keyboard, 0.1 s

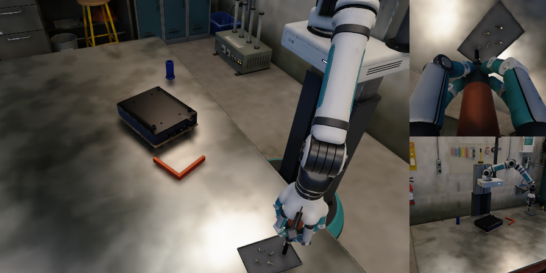R 230 644 412, -1 100 1, -13 -1 99, 30, tips 0 -22 145, 20 -6 146, 13 19 146, -15 20 146, -23 -7 145. Base. Camera 773, 2 65 76, 100 -2 0

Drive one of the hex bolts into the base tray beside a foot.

> d1 k1 q6 x15
